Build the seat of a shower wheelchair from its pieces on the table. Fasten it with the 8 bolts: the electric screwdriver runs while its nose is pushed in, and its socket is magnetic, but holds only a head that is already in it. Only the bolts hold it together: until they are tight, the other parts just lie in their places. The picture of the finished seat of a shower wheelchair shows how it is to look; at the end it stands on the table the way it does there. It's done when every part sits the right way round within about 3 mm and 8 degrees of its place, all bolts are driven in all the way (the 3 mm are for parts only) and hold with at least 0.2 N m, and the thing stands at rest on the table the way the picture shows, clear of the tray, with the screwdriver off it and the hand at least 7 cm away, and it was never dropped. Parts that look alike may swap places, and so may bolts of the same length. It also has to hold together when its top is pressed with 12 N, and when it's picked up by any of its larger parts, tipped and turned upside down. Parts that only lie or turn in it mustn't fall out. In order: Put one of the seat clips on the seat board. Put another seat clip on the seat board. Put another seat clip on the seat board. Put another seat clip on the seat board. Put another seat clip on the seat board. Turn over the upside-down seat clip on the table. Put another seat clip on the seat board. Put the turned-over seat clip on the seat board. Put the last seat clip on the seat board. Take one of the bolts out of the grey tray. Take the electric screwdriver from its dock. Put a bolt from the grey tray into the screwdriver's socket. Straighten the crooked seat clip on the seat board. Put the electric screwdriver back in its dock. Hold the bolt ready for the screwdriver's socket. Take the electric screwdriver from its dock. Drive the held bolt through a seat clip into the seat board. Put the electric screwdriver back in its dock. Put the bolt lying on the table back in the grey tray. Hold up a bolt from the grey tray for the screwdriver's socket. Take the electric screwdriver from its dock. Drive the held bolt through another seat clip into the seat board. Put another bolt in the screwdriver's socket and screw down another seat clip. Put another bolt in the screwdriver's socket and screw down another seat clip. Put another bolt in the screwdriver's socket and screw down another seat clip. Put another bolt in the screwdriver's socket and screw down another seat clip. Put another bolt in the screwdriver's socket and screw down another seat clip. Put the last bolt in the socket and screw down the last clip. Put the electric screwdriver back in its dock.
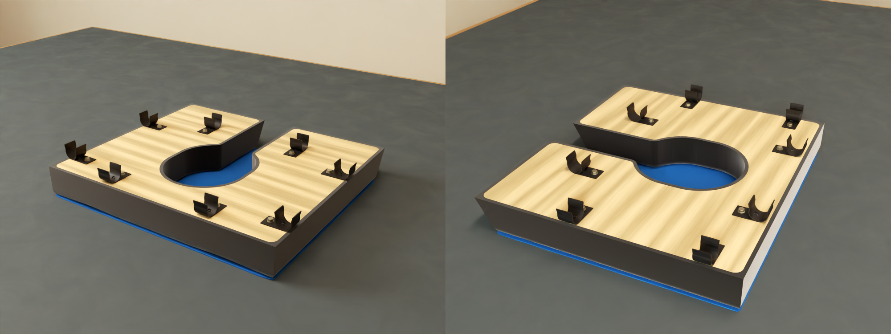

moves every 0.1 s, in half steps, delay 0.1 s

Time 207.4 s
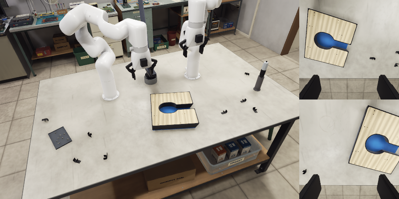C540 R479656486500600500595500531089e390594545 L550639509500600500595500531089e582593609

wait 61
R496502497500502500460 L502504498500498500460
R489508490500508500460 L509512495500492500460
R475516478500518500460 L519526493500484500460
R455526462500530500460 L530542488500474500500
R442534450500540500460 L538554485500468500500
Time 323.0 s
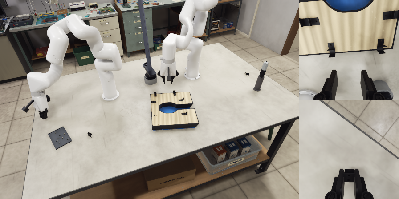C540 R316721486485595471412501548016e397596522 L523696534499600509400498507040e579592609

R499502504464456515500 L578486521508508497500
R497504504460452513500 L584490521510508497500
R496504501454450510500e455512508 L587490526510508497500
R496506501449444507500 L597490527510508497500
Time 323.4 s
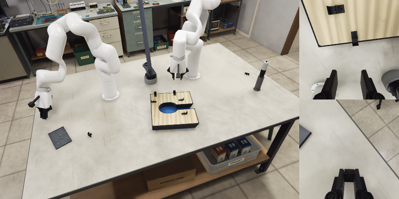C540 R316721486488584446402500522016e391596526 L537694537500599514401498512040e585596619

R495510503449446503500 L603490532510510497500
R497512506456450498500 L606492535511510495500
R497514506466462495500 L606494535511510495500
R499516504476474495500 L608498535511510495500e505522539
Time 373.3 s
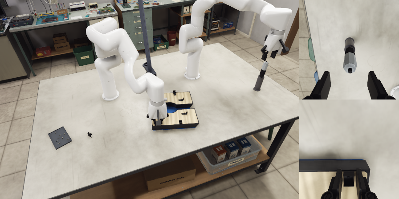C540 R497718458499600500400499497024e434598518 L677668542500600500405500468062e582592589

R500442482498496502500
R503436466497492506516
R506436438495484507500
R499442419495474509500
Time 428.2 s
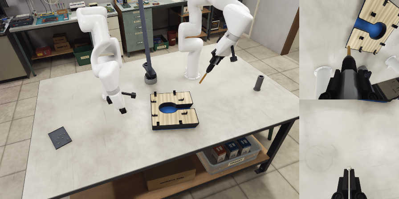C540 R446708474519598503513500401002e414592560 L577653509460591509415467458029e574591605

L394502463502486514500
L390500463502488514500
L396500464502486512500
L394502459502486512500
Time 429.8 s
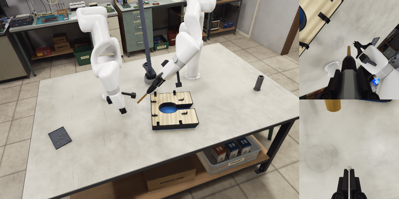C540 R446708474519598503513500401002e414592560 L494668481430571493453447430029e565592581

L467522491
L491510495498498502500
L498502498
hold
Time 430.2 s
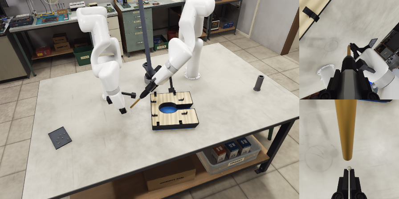C540 R446708474519598503513500401002e414592560 L488673480430571491455446429029e563593578

hold
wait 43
L500500500
L492506499
L484512498
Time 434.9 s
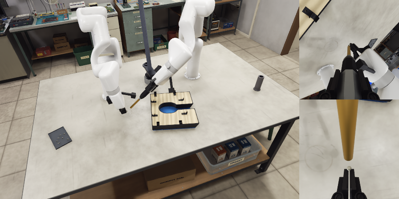C540 R446708474519598503513500401002e414592560 L487673479430571491455446429029e563593578

L474516498
L474516497
L480514497
L488510496
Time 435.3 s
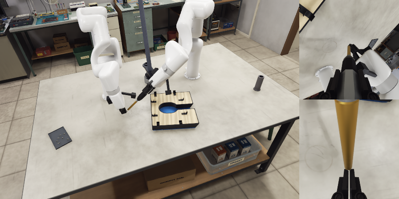C540 R446708474519598503513500401002e414592560 L483677479430571491455446429029e561594574

L494502497
L496502499
L496504501
R502498500 L494506501
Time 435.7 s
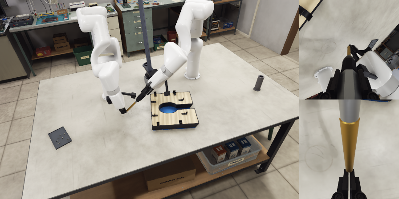C540 R446708474519598503513500401002e414592560 L482677479430571491455446429029e561594574

hold
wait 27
L500502502
L499504504
hold
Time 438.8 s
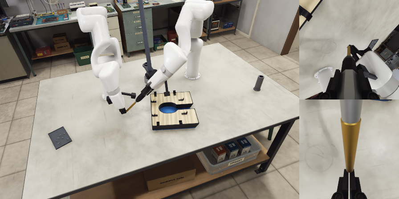C540 R446708475519598503513500401002e414592560 L482677479430571491455446429029e561594574

L498504502496504499500
L498504502484516498500
L498504502470530496500
L498502502454544494500
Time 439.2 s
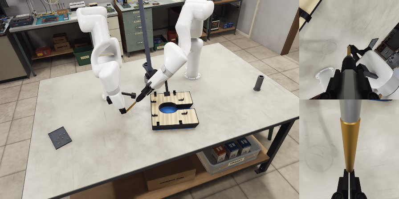C540 R446708475519598503513500401002e414592560 L482678479430570490450441437029e561594574

L498502502446554493500
L498502502439562492500
L500502500440560494500
L498502500444556494500
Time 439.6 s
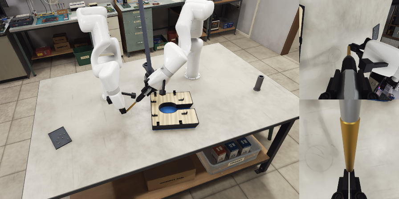C540 R446708474519598503513500401002e414592560 L482677479430570490431429486029e562594574

L498502500450550493500
L498502502464536495500
L498504502478522497500
hold
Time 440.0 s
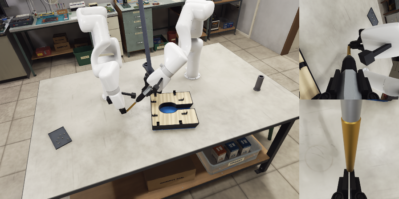C540 R446708474519598503513500401002e414592560 L482677479429570491431434528029e562594574

hold
L498502502
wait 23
L497502504
hold
L497502506
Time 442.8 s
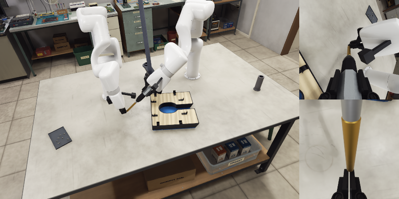C540 R446708475519598503513500401002e414592560 L482678479429570490431435532029e562594574

L497504504504496501500
L497504504516484502500
L496502501532470504500
L496502501548456506500
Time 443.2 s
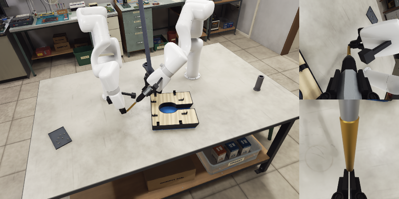C540 R446708475519598503513500401002e414592560 L482678479429570490430432522029e562594574

L496502501555446508500
L497502504559440508500
L497502504561438508500
L498502502557442508500
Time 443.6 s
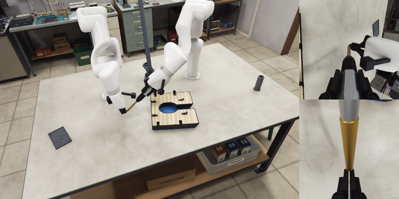C540 R446708474519598503513500401002e414592560 L482678479430571490437432461029e562594574

L498502500550450507500
L498502502536464505500
L498502502522480505500
L498502502510492503500
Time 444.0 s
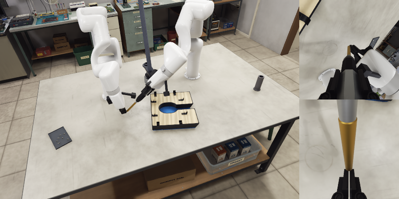C540 R446708474519598503513500401002e414592560 L482678479430571490454445430029e561594574

L498502502504498501500
hold
hold
L498502502
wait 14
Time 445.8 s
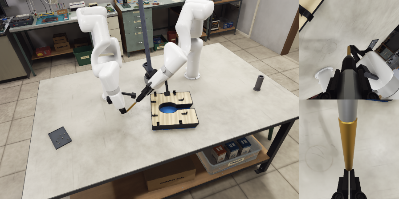C540 R446708475519598503513500401002e414592560 L482678479430571490455446429029e561594574

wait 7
R502498498500500498514
R502498498500500498503
L498500502
L508492501
L518478500
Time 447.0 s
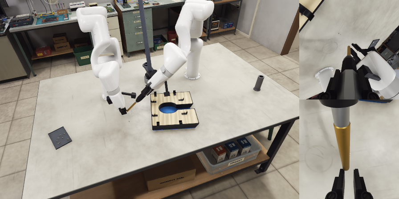C540 R447708474520598503513500401007e414592560 L482678480430571491454446429029e561594574

L528468502499504496500
L530462502500512486500
L524460499500522474500
L519466494499530464500
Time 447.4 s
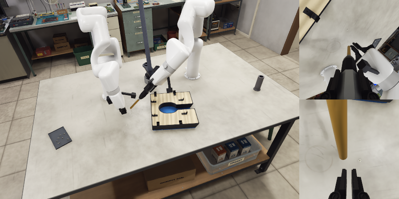C540 R446708474520598503513500401008e414592560 L487671480437577495444450433029e563593577

L515470494496534457500
L515472494494532455500
L517474492492530455500
L519482493492528453500e471514474
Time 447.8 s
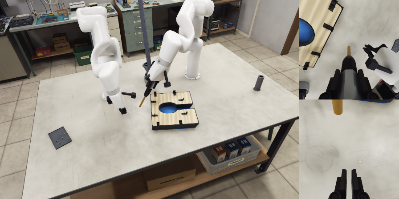C540 R446708474520598503513500401008e414592560 L491666479464593504418470451029e560595572

L521494491490526452500
L524502487488526452500
L522526487491518462500
L515548492493512477500
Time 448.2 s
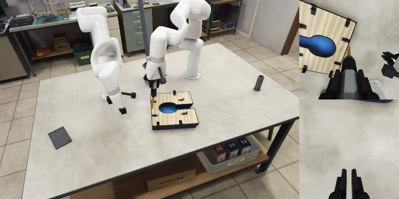C540 R446708474520598503513500401008e414592559 L495667477494600501406495466029e555598567

L506552497496506487500
L502534500499502496500
L498514500
hold
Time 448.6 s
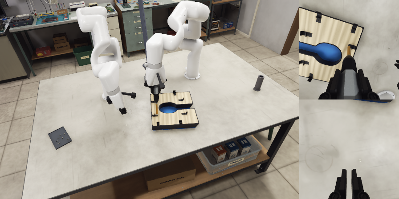C540 R446708474520598503513500401008e414592560 L496675476499600499405499469029e554599566

hold
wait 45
L498498502
L495498503498500498500
L492498503
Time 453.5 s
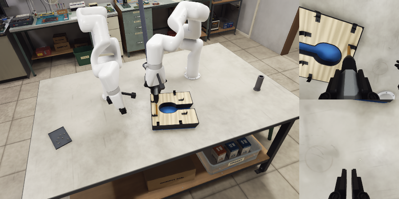C540 R446708474520598503513500401008e414592559 L496675477500600499405499469029e554599566

hold
L498500498
hold
hold
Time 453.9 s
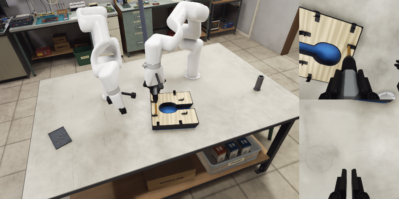C540 R446708474520598503513500401008e414592559 L495675477500600498405500469029e553599566

L502500500
L502502500
L500504500
L500502500
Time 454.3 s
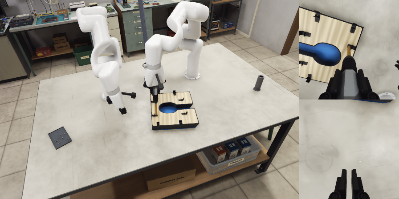C540 R446708474520598503513500401008e414592559 L495676477500600498405500469029e553599566

hold
hold
L500498500
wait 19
R494502499500506500503
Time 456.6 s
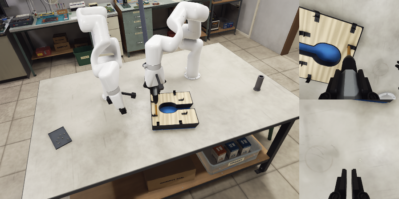C540 R446708474520598503513500401008e414592559 L495676477500600498405500469029e553599566

R485502494500516502500 L500500500
R467504487499532504500
R449504477499554504500 L500504500
R433508471501570504500 L500504500
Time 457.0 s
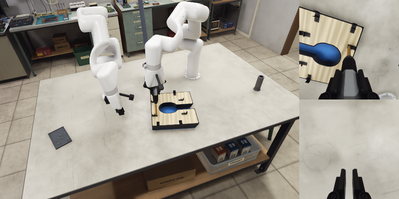C540 R440709472518598499492500400011e415592560 L495677477500600498405500469029e553599566

R422506467501580506500 L500508500
R417506469503584506500e528500490 L500506498
R418504467503586506500 L500506498
R420506465503586506500
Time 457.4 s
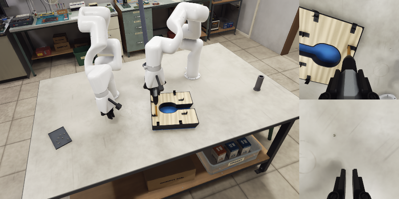C540 R424710465512599492438501422011e419592557 L495678476500600498405500469029e553599566

R424506465503584506500
R424508467505586505500 L500502500
R422508465505586505500
R418506465506586503500
